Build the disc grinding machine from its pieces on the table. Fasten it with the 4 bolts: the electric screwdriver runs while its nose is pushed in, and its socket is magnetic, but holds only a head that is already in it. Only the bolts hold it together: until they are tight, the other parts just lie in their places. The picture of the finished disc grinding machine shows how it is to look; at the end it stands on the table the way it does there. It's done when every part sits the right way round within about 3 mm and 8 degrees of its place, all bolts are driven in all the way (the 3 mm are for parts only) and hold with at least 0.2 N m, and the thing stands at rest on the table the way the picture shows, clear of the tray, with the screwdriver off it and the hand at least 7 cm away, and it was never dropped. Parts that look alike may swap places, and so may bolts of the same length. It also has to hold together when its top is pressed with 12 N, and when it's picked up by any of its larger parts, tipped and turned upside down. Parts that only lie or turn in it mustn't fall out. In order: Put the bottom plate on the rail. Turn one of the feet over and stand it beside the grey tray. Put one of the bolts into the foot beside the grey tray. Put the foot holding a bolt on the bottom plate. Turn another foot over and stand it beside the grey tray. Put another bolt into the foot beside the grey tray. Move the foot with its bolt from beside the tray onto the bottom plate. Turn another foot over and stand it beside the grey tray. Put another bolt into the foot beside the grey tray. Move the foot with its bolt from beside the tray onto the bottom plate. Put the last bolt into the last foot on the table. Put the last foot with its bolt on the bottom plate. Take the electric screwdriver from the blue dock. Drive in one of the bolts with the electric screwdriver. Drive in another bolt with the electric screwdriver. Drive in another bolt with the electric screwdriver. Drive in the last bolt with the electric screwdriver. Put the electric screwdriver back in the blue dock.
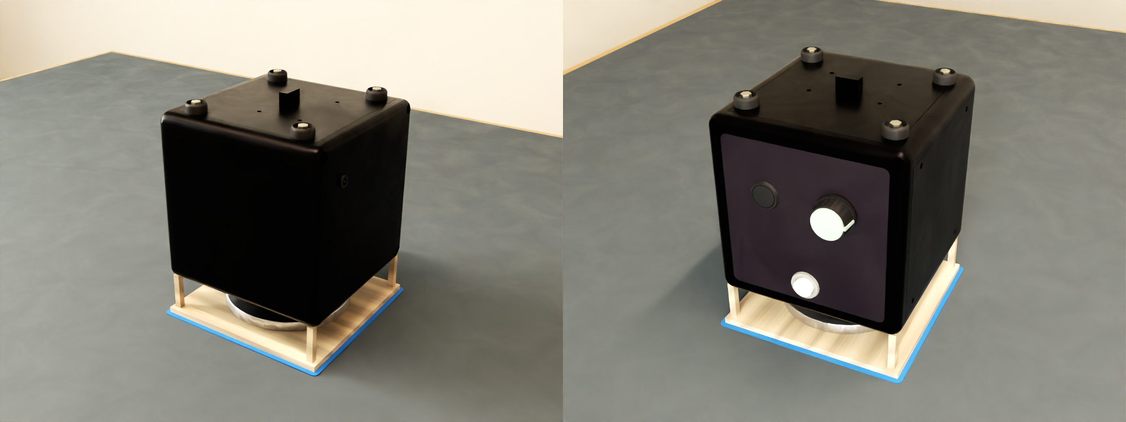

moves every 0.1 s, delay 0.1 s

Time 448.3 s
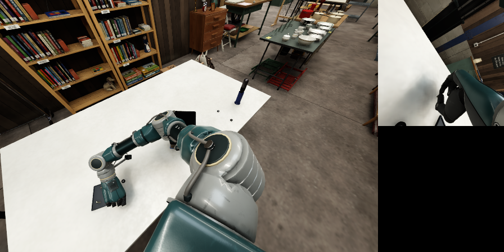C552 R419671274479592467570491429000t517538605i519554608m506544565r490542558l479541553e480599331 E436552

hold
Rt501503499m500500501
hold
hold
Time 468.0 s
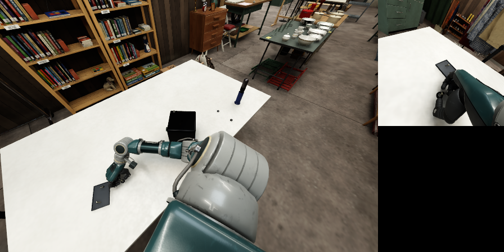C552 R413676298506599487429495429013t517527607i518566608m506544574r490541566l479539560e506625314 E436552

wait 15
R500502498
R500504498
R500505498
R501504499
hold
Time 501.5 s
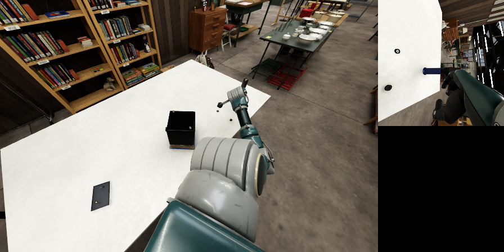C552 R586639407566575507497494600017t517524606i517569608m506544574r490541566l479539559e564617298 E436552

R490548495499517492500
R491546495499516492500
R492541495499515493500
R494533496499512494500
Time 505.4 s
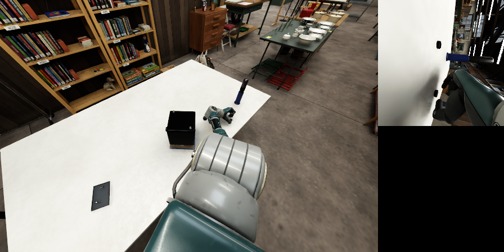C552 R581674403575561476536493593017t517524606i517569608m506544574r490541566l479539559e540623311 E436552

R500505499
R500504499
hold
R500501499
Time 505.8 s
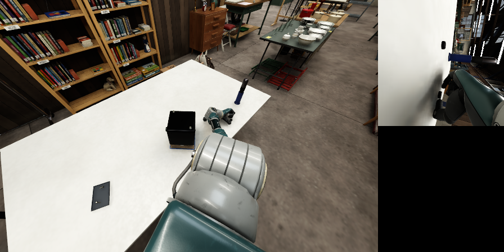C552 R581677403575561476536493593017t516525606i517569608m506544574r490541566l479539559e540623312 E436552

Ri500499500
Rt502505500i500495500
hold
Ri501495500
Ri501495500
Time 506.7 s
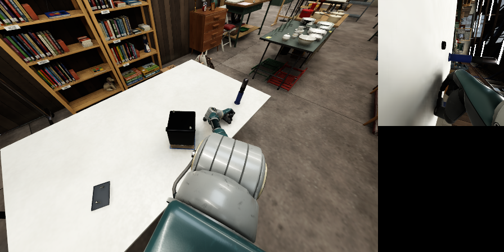C552 R581677404575561476536493593007t516530606i519560608m506544574r490541566l479539559e540623313 E436552

Rt502500500i500499500
Rt502501499i501499498m500500499r500500498l500500499
Rm500500497r500500497l500500498
Ri500497499
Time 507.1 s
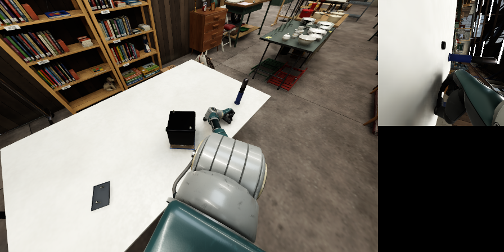C552 R581677404575561476536493593006t516531606i519559608m507544574r490541565l479539559e540623313 E436552

R499498498t501501500m500500497r500500498l500500498
R499493499
R500489499
R500486499
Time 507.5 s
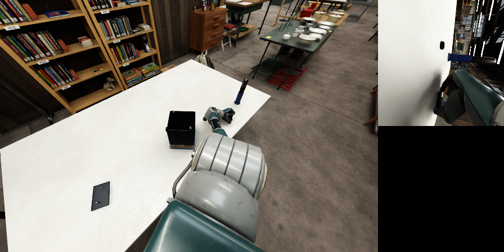C552 R581675403575561476536493593005t517531607i518559609m507544570r490540563l479539556e540623312 E436552

R500489498
hold
hold
hold
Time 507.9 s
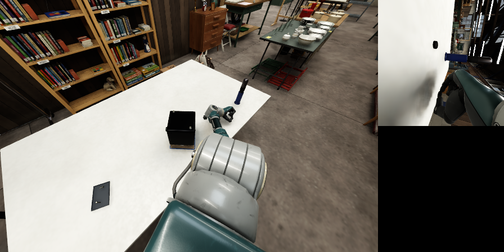C552 R581672403575561475536493593005t517531607i518559609m507544570r490540563l479539556e541623311 E436552

hold
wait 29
R497495497501498502500
R493489493501494503500
R488482488502489505500
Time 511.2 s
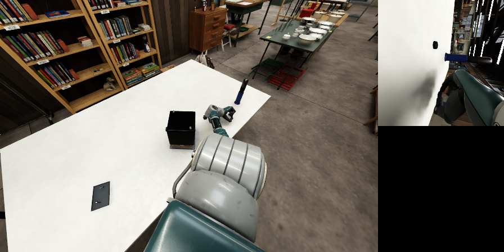C552 R580671403575562477535493593005t517531607i518559609m507544570r490540563l479539556e541624310 E436552

R484475485503486507500
R482471484503484509500e522505465
R482470484502483509500
R481471484502483509500
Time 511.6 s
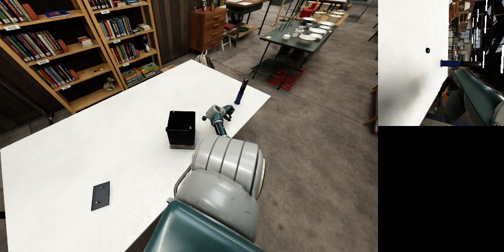C552 R574662399571570493517492598005t517531607i518559609m507544570r490540563l479539556e548627296 E436552

R481471484501483509500
R480471484500483509500
R480472484500483509500
R480474483499483510500
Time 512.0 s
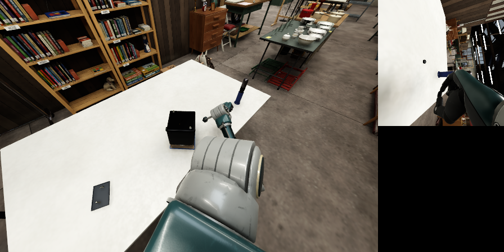C552 R565650393561578512493490599005t517531607i518559609m507544570r490540563l479539556e558626284 E436552

R479474483498483510500
R477474484498483510500e525483491
R475475485497483510500
R474477485496484510500
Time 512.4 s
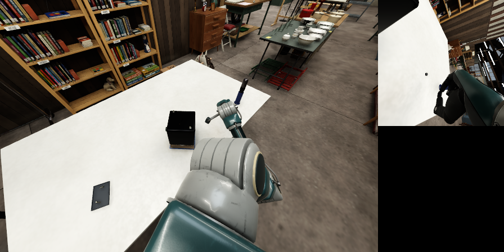C552 R556639387546586524470489595005t517531607i518559609m507544570r490540563l479539556e567620277 E436552

R473479484495484509500
R471481484494484509500
R470482484494484510500
R467485484493484510500
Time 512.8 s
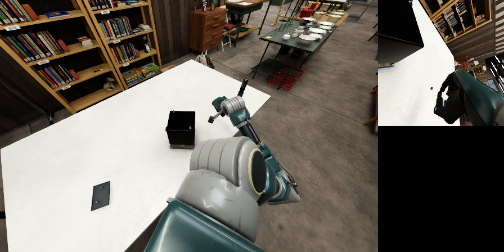C552 R544631380528592527450490586005t517531607i518559609m507544570r490540563l479539556e575614276 E436552

R463488483491485509500
R460492482490486508500
R459496482490487507500
R458498481490488507500
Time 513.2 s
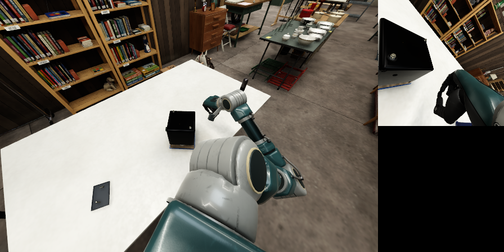C552 R528626373510597520433492574005t517531607i518559609m507544570r490540563l479539556e578610281 E436552

R458497480491488506500
R459496479491489506500
R460495478491490505500
R460495477492490505500
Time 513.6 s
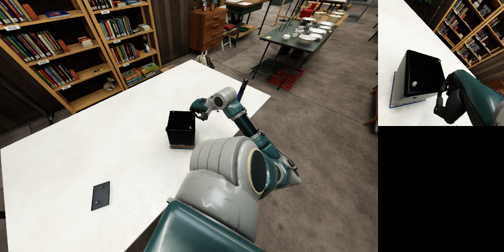C552 R513625365500600510423494563005t517531607i518559609m507544570r490540563l479539556e577609288 E436552

R460495476493490504500
R461494475494491504500
R462493474494491503500
R463494474494491503500
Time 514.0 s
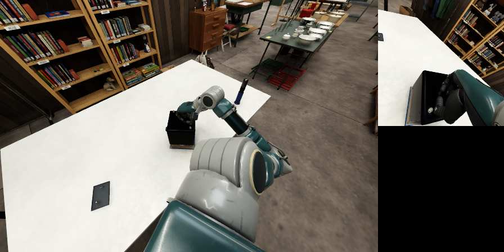C552 R494622354493600497414495551005t517531607i518559608m507544570r490540563l479539556e574610296 E436552

R462496475494490504500
R462500475493490504500
R462504474493490503500
R463508475493489503500
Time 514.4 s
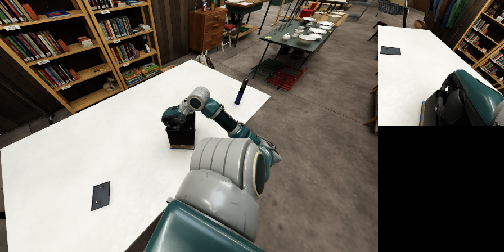C552 R478621343489598486408495539005t517531607i518559608m507544570r490540563l479539556e569610304 E436552

R463512476493488503500
R464516476493488503500
R465519476493488502500
R467521477492487502500
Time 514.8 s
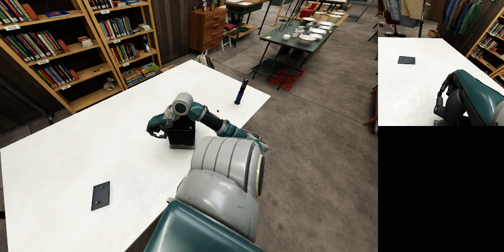C552 R463626332489596474403495523005t517531607i518559608m507544570r490540563l479539556e561612312 E436552

R467524478492487502500
R468527479492487502500e470514504
R469528479492487501500
R470530479493487501500
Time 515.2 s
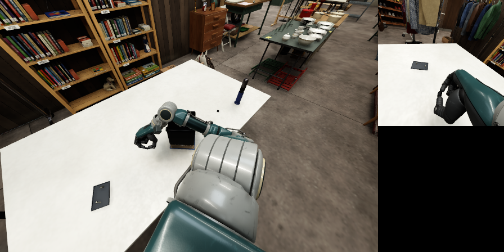C552 R449636323494592462400495505005t517531607i518558608m507544570r490540563l479539556e550616317 E436552

R470531480493488501500
R471531481492488500500
R472530480492487500500
R472531480493487500500
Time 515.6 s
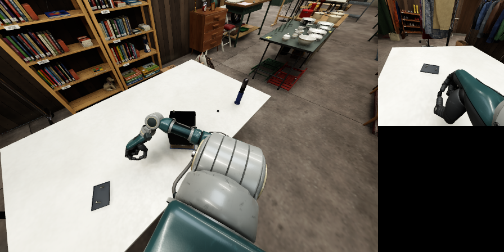C552 R436649314502587451401495486005t517531607i518558608m507544570r490540563l479539556e535621317 E436552

R472531481493488499500
R472531481493488498500
R472531481494487498500
R474528482494488498500
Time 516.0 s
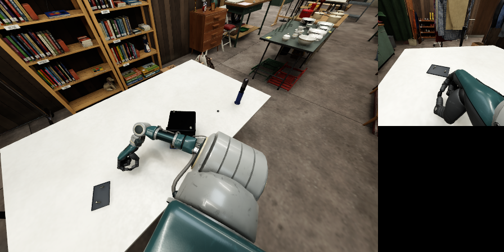C552 R425662306514581443405494468005t517531607i518558608m507544570r490540563l479539556e517625316 E436552

R477524484495490498500
R482519488497492499500
R488515492498494499500
R494511495499496499500
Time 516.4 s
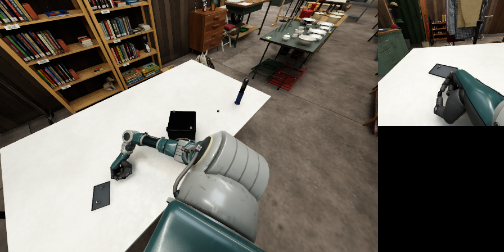C552 R416673300526575439411493454005t517531607i518558608m507544570r490540563l479539556e498624313 E436552

R499508497
R501504499500500500500
hold
Ri500499499
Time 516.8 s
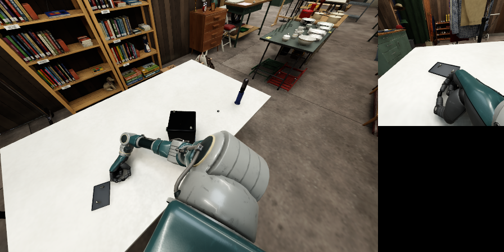C552 R414676299529574439413493451005t518531607i518559608m507544570r490540563l479539556e492623312 E436552

Rt500499500i500501500
hold
Rt500498500i500502500
Rt500497500i500502500
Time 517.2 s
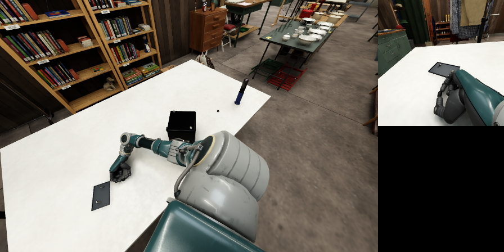C552 R414676299528574439413493451006t518530607i518559608m507544570r490540563l479539556e492623312 E436552

Rt499496500i499504500
Rt499494500i499508500m500500502r500500501l500500502
Rt500497500m500500503r500500502
Rt500499500m500500503l500500503
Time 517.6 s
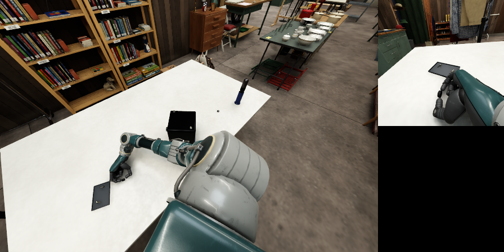C552 R414676299528574439413493451013t517526607i518564608m507544570r490540563l479539557e492623312 E436552

R500501499t500501500m500500502r500500502l500500503
Rl500500503
Rr500500501l499500503
Rm500500501
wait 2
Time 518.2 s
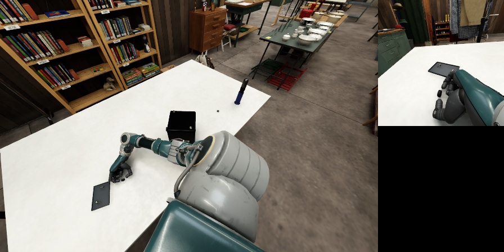C552 R414677299528575440413493452016t517525607i517568608m507544574r490540566l478539560e492623312 E436552

hold
hold
Rl499501500
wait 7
R501500498500500500500
R501500497504500502500
R500499497509500505500l500499500
R500498497513501507500
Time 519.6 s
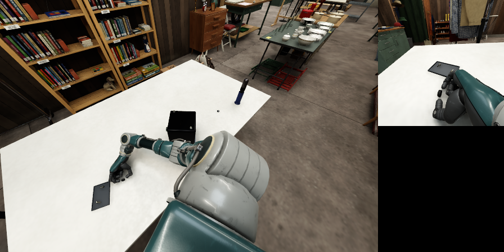C552 R414677299527577441413493451016t517525607i517568608m507544574r490540566l478540560e494623312 E436552

R501497497515501508500l501500499
R501498497516501509500
R501498497516501510500
R501498497516501510500
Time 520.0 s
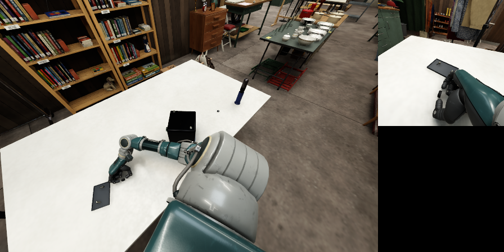C552 R414677299517590459413494451016t517525607i517568608m507544574r490540566l479539560e503626312 E436552

R501498498517502509500
R501499498517502509500
R501499497516501509500
R501500497516501510500
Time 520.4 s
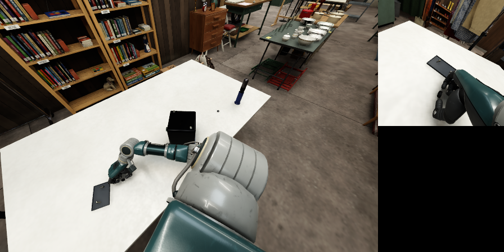C552 R413676299501599485413494452016t517525607i517568608m507544574r490540566l479539560e512627311 E436552

R501500497516501510500
R501500497516501509500
R501499497517501509500e515506486
R501499497517502510500
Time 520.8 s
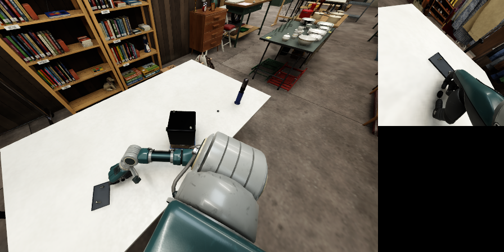C552 R413676300488599508413493451016t517525607i517568608m507544574r490540566l479539560e519629308 E436552

R501500497517502510500
R501500498516501509500
R500500498516501509500
R501500498517501509500
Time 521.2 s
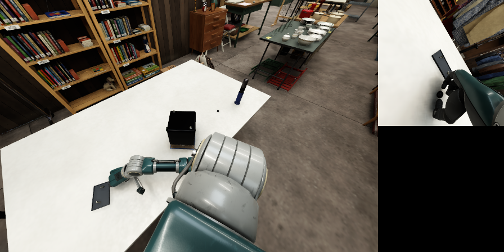C552 R412676300475592531413493451016t517525607i517568608m507544574r490540566l479539560e525632301 E436552

R501500497517501510500
R501500497517502510500
R501501497517502509500
R502501497516501509500
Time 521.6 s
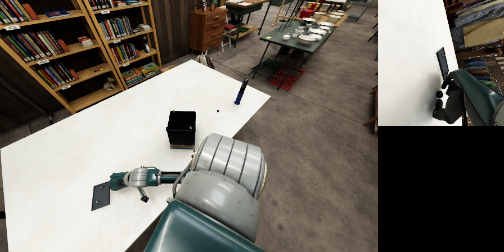C552 R412676300464577553413492452016t517525607i517568608m507544574r490540566l479539560e531634290 E436552

R502501498515501509500
R501500499512501507500
R500500498509501504500
R500500499506500502500
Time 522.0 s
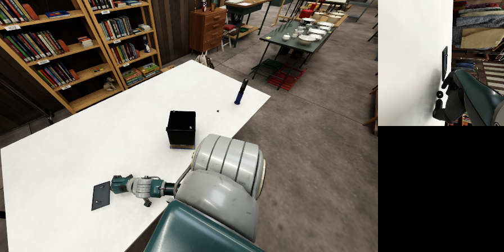C552 R412675301457561567413492451016t517525607i517568608m507544574r490540566l479539560e534636277 E436552

R501501498503500502500
hold
hold
hold
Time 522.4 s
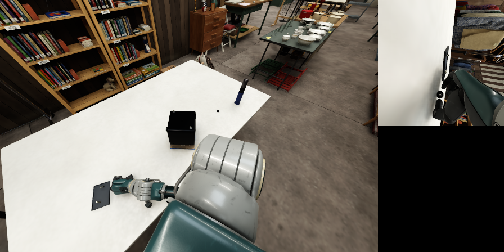C552 R412675301456557569413492451016t517525607i517568608m507544574r490540566l479539560e534636272 E436552

Rt501504500i501496500
Rt501505500i501494500
hold
Rt500503500i500494500
Ri500494500
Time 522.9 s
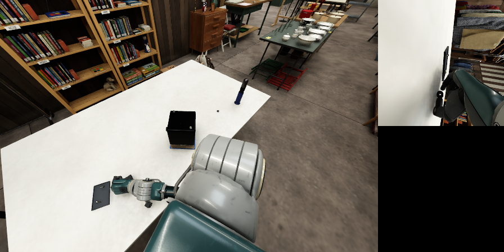C552 R412675301456557569413492451009t518529607i518563608m507544574r490540566l479539560e534636272 E436552

Rt500502500i501494500
R500499499501500500500i500499499
Rt500500499i500498498m500500499r500500499l500500499
Ri500499498m500500497r500500498l500500498
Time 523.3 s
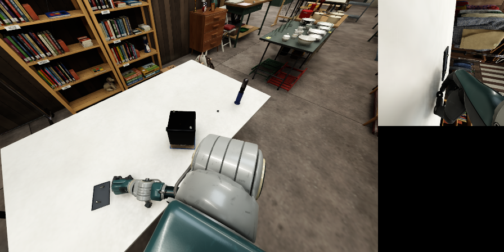C552 R412675301456557569413492451006t517530607i518559609m507544574r490540566l479539560e534636272 E436552

Rt500502499i500496499r500500497
Ri500497500m500500497l500500498
hold
R500500499499500499500
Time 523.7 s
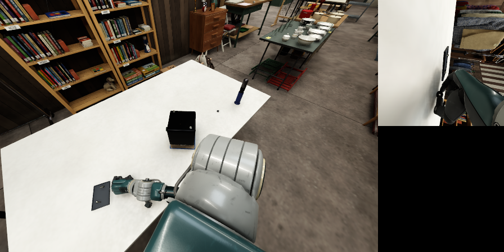C552 R412675301456557570413493451005t517531607i518559609m507544571r490540563l479539557e534636272 E436552

R500497500495500497500
R500495500490499494500i501497498m500500499r500501499l500500499
R500494500486499492500
R500494500484499491500
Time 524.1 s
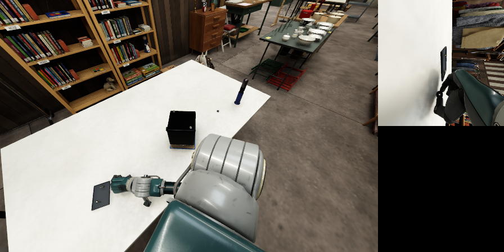C552 R413674301459566563413493451005t517531607i518559609m507544570r490541562l479539556e534635278 E436552

R499496499483498491500
R499498500483498490500
R500499500484499490500
R500500501484499490500i500497499
